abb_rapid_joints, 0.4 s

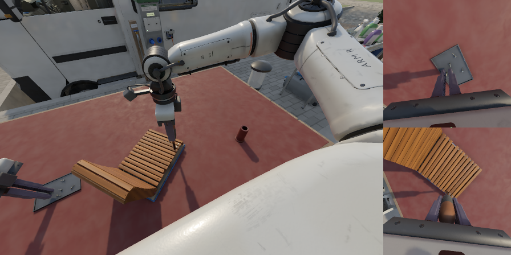R joints 105 26 -107 101 -78 78 -1, 441 -90 159, 0 0 -100, 95 -31 0, 33. L joints 88 63 -110 79 -73 68 87, 470 396 35, -5 -21 -98, 97 -24 0, 10. Torso joints 345. Base. Head -25 50. Camera 140 -33 549, 58 -27 -77, -42 -91 0
T_ROB_R: MoveAbsJ [105.0,26.2,-107.1,100.6,-78.2,77.7,-1.1], vmax, fine, tool0;
T_ROB_R: g_MoveTo 33.4;
T_ROB_L: MoveAbsJ [88.1,62.7,-110.1,79.2,-73.4,68.3,87.0], vmax, fine, tool0;
T_ROB_L: g_MoveTo 9.6;
Set_torso [344.6];
Set_base [0.0,0.0,0.0];
Set_head [-25.1,50.0];

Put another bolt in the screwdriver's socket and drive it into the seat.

T_ROB_R: MoveAbsJ [104.4,26.3,-107.5,100.5,-78.9,77.1,-1.2], vmax, fine, tool0;
T_ROB_R: g_MoveTo 0.0;
T_ROB_L: MoveAbsJ [88.1,62.6,-110.1,79.1,-73.4,68.3,87.0], vmax, fine, tool0;
T_ROB_L: g_MoveTo 9.8;
Set_base [-0.2,0.0,0.0];
